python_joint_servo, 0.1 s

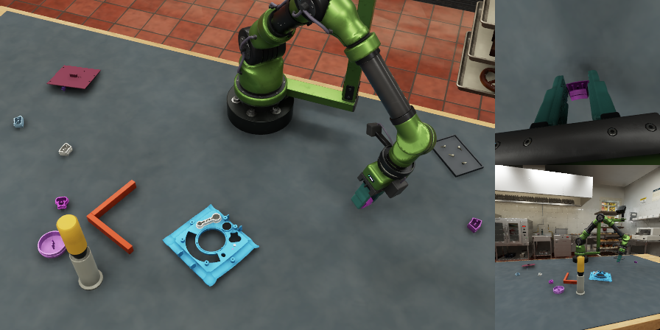R joints -46 36 18 100 -40 73 1, 219 316 46, -1 -29 -96, -80 58 -17, 29. Camera 990 333 993, -61 -23 -76, -35 94 0
arm.servo_j([-0.805, 0.628, 0.313, 1.752, -0.705, 1.270, 0.016])
arm.gripper.move(0.029)

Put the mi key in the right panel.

arm.servo_j([-0.832, 0.689, 0.251, 1.677, -0.898, 1.443, -0.239])
arm.gripper.move(0.027)
